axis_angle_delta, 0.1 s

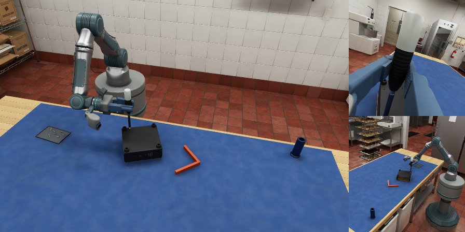R 528 293 212, -10 99 -2, 99 10 0, 26. Base. Camera 1429 695 884, -79 -17 -59, -23 97 3

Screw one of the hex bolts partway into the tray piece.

position: 0.2 0.0 0.0; rotation: -0.46 0.88 -0.14 0.2; gripper: 0.0
base: 0.0 0.0 0.0
